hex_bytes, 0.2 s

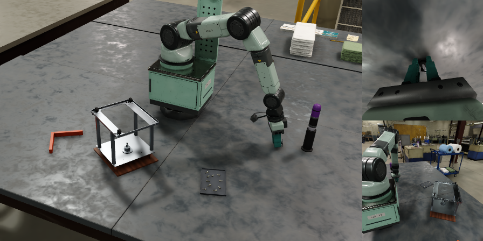R 453 1009 1475, 21 98 0, -3 0 100, 21. Camera 1026, 2 53 85, 100 -4 0

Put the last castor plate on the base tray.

800800800800800800D4E
